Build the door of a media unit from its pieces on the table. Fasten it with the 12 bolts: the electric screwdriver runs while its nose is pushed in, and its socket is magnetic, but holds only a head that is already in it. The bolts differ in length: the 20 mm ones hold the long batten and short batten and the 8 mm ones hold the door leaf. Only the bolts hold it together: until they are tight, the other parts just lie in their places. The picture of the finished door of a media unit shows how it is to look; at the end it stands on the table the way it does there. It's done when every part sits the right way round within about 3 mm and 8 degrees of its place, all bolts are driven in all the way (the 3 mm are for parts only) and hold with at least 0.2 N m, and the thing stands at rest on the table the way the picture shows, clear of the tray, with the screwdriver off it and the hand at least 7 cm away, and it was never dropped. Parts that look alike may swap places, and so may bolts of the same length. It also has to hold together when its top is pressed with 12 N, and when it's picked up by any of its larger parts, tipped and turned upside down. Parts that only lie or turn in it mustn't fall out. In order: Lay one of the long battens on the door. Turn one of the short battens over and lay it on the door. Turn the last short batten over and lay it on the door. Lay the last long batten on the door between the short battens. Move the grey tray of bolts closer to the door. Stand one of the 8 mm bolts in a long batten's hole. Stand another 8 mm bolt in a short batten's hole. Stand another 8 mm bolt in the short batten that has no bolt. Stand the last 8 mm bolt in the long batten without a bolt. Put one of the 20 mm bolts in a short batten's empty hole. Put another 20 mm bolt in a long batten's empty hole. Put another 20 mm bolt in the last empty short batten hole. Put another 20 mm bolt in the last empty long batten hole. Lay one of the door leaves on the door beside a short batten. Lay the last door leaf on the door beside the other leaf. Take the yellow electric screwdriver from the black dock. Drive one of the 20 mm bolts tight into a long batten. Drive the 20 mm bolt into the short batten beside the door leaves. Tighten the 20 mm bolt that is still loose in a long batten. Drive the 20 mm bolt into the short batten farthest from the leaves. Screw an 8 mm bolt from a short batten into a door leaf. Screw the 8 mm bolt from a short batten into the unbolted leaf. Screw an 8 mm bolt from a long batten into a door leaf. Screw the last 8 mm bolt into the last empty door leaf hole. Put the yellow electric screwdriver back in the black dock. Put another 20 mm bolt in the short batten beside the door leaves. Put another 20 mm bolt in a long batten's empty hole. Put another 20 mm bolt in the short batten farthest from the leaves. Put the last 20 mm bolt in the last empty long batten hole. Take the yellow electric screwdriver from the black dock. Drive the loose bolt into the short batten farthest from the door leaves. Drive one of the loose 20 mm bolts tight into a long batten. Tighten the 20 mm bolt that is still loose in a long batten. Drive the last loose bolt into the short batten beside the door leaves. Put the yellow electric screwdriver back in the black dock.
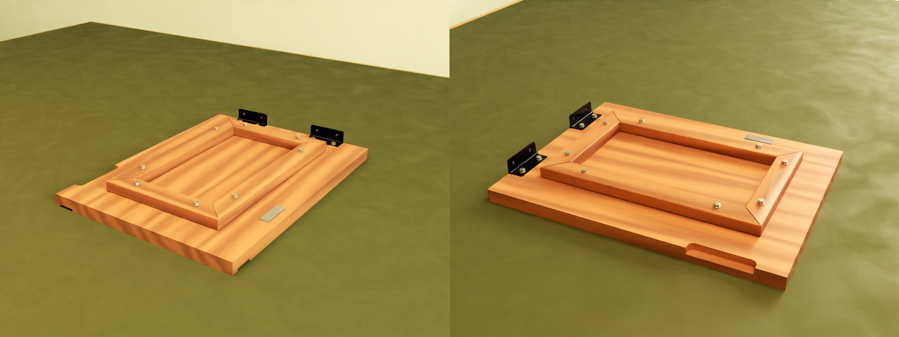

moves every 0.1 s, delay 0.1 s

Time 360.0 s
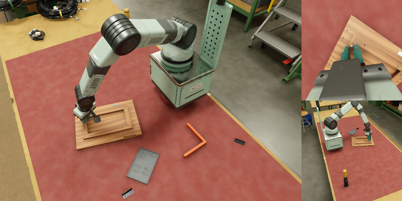C550 R414726411475595516555500583020e473601403

hold
hold
R501499500500499500500
R503493498499497499500
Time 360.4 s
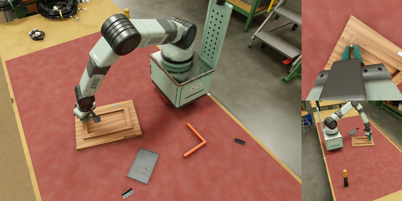C550 R414725411475595516555500584014e473601403

R509488494498492497500
R520487487497481492500
R530490482496472488500
R534493479495467486500
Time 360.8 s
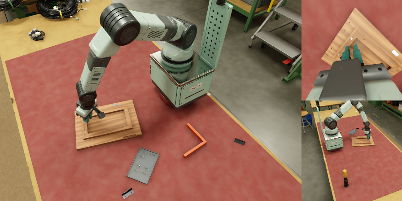C550 R422721407482598507533499594014e472592411

R536494479496466485500
R538494480499465485500
R539493481501464485500e498495508
R538493483503465484500
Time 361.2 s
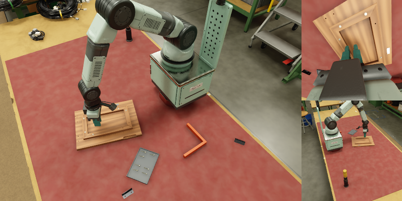C550 R437718399501600501483499599014e469588419

R537492485504465484500
R535493486506465486500
R534494486508465487500
R535496486510465488500
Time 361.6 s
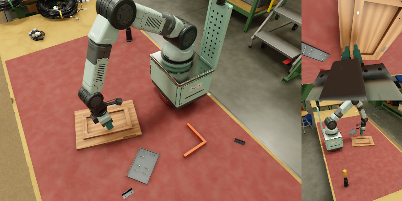C550 R450716393516598512442500582014e470588417

R535497485512465489500
R534499485513466491500
R533500485514466493500
R532501485514466494500
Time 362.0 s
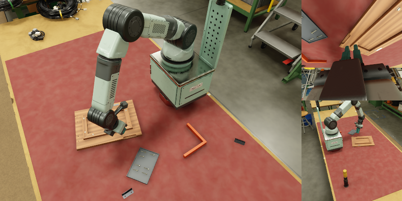C550 R466715387516590541407499538014e478595403

R532502483515465496500
R530503483515465498500
R530504482515465500500
R529504481515465502500
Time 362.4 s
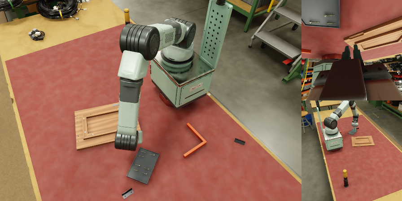C550 R479716379492578562401500487014e494603389

R527504482515466505500
R527504482514465506500
R526504482513465508500
R526505480512465509500
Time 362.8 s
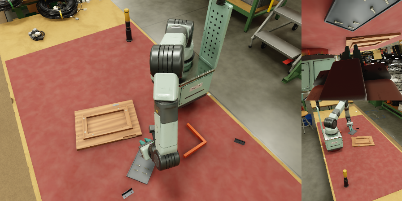C550 R491717371453562563419500441014e515612379

R526507479510466510503
R524509481508470510500
R521512484506476509500
R512516490504485506496
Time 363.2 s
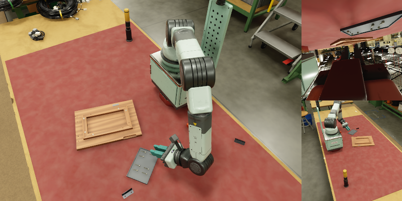C550 R501721363422546543452500412017e536622376

R503517496501494503500
R499511499
hold
hold
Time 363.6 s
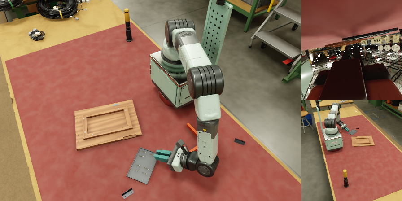C550 R502726362419544539456500410013e539627375

R500500500
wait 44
R499500501
R492501505502499499500
R482502509505498497500
R474502513507498497500
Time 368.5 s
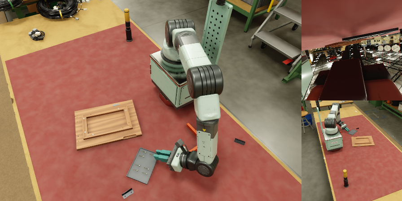C550 R500726364419544539457502410013e537626375

R472502514507498497500
R476503513506499498500
R483504509504499498500
R490507505503499499500
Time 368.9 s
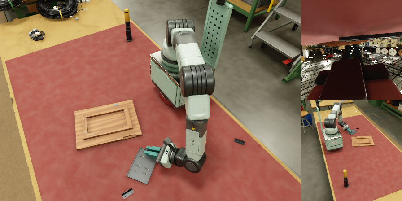C550 R489727369420543542459512409013e531626375

R496508501
R498506500
hold
hold
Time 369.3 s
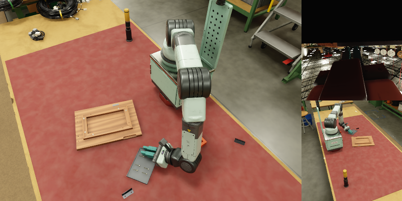C550 R487730370420543542460514409013e530628374

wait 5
R500501501
hold
R500501501
R500501500
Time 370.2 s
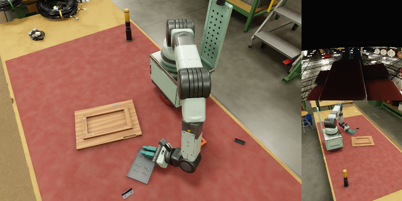C550 R487730370420543542460514409013e530628374

hold
R500501500
R500501500
R500501500
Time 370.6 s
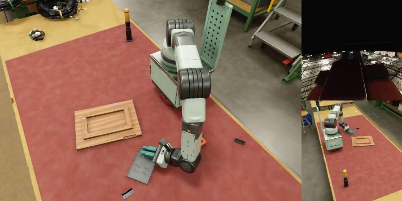C550 R487730370420543542460514409013e530629374

R500501500
hold
R500502500
R500501500500500500496
hold
R500501499
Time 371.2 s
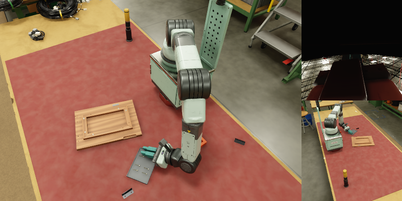C550 R487730370420542542460514409008e531629374

hold
R500501499498500500500
R500501500494500502500
R500501500492500503500
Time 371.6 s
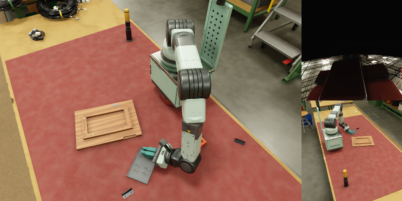C550 R487730370419543541460510409008e531629374

R500501500491500503500
R501502500492500502500
R501502500
hold
